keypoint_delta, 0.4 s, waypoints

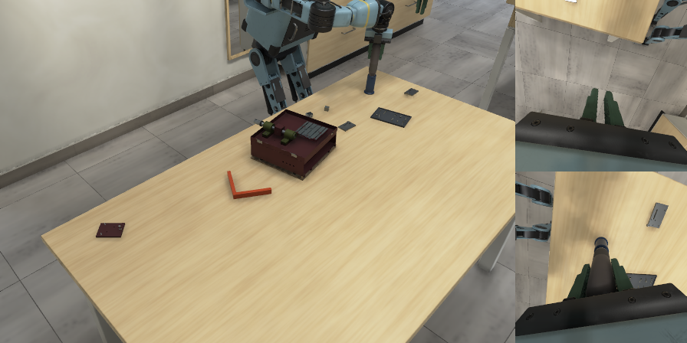R 517 830 1868, 1 100 0, 96 -1 -27, 36. L 769 722 2136, -1 100 0, -70 -1 71, 13. Base. Camera 1768, 0 62 78, 100 0 0

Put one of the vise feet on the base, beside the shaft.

R500500500478499506519501494 L500500500
